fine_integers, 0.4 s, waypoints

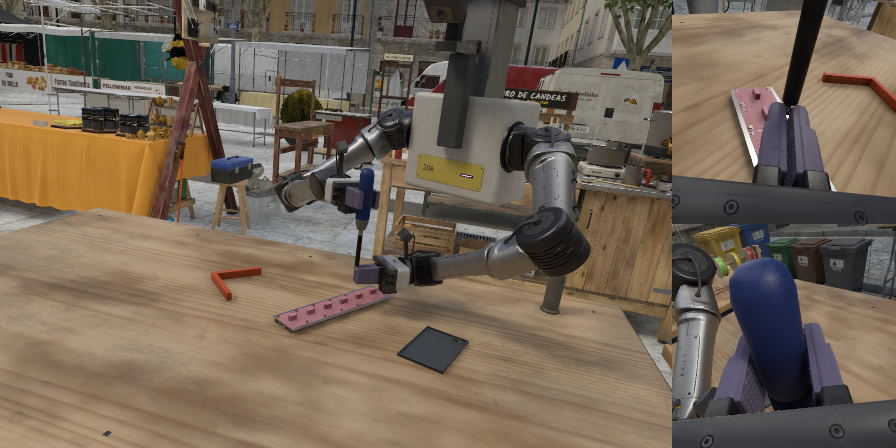R 480 47 272, 26 96 1, 96 -26 1, 31. L 470 42 94, 90 -43 -1, -43 -90 0, 3. Base. Camera 1240 689 501, -69 -66 -28, -71 70 9
48001,4662,27196,-13923,-10734,-14145,3140,46978,4245,9386,19822,-4448,19689,266,0,0,0

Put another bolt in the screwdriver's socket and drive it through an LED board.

47983,4684,26470,-13863,-10722,-14194,18,46960,4242,9471,19787,-4453,19711,544,-1,3,-3
